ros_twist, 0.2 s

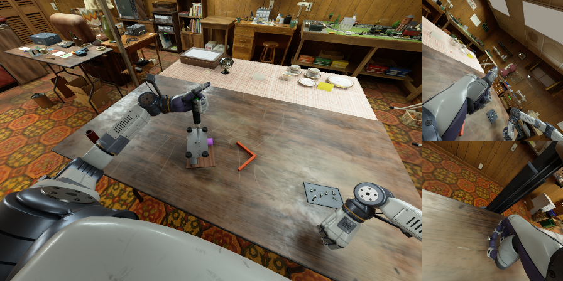R 351 -329 18, 1 0 -100, -91 42 -1, 0, tips 18 40 106, 19 55 107, 6 45 63, -10 43 56, -22 42 51. L 514 195 337, -26 -97 -2, -97 26 -3, 0, tips 66 -95 79, 22 -35 64, 5 -33 67, -11 -33 67, -28 -42 74. Base. Head 22 49. Camera 122 29 652, 60 24 -76, 37 -93 0

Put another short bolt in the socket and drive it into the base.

right_twist: {linear: {x: 0.000, y: 0.001, z: 0.014}, angular: {x: 0.00, y: 0.00, z: 0.00}}
right_gripper: {position: 0.000}
right_thumb: {thumb_x: 0.004, thumb_y: 0.005, thumb_z: -0.005}
right_index: {index_x: -0.001, index_y: 0.000, index_z: -0.005}
right_middle: {middle_x: 0.000, middle_y: 0.000, middle_z: 0.000}
right_ring: {ring_x: 0.000, ring_y: 0.000, ring_z: 0.000}
right_little: {little_x: 0.000, little_y: 0.000, little_z: 0.000}
left_twist: {linear: {x: 0.000, y: 0.000, z: 0.000}, angular: {x: 0.00, y: 0.00, z: 0.00}}
left_gripper: {position: 0.000}
left_thumb: {thumb_x: 0.000, thumb_y: 0.000, thumb_z: 0.000}
left_index: {index_x: 0.000, index_y: 0.000, index_z: 0.000}
left_middle: {middle_x: 0.000, middle_y: 0.000, middle_z: 0.000}
left_ring: {ring_x: 0.000, ring_y: 0.000, ring_z: 0.000}
left_little: {little_x: 0.000, little_y: 0.000, little_z: 0.000}
cmd_vel: {linear: {x: 0.000, y: 0.000}, angular: {z: 0.00}}
head: {pan: 0.00, tilt: 0.00}
